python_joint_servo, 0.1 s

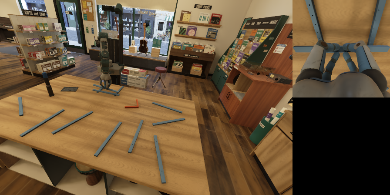R joints -13 -12 25 117 3 40 -12, 536 165 74, -1 -5 -100, 82 57 -4, 21, tips 0 -20 157, 19 0 158, 0 20 157, -20 0 158. Torso joints 563. Base. Camera 1686 661 695, -86 -4 -51, -10 99 10
arm.servo_j([-0.224, -0.206, 0.430, 2.048, 0.053, 0.693, -0.214])
arm.gripper.move(0.021)
arm.move_thumb(0.000, -0.020, 0.157)
arm.move_index(0.019, 0.000, 0.158)
arm.move_middle(0.000, 0.020, 0.157)
arm.move_ring(-0.020, 0.000, 0.158)
torso.move(0.563)
base.move(0.000, 0.000, 0.000)

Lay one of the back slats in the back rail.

arm.servo_j([-0.234, -0.220, 0.476, 2.028, 0.053, 0.665, -0.249])
arm.gripper.move(0.006)
arm.move_thumb(0.000, 0.000, 0.146)
arm.move_index(-0.011, 0.000, 0.138)
arm.move_middle(0.000, -0.010, 0.138)
arm.move_ring(0.011, 0.000, 0.138)
